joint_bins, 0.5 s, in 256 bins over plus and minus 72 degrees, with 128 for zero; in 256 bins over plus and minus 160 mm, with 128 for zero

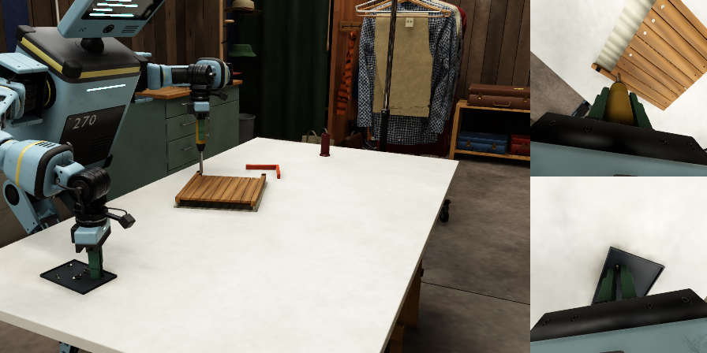R joints 100 59 -88 72 85 -75 166, 550 -478 775, 0 0 -100, 47 -88 0, 10. L joints 117 54 -83 132 94 -95 -62, 379 212 946, 0 -1 -100, 65 -76 0, 34. Torso joints 394. Base. Camera 1361 -1259 1328, -43 86 -29, 89 45 2

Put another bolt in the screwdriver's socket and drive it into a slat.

128 128 128 128 128 128 128 23 128 128 128 129 128 128 129 57 128 128 128 128
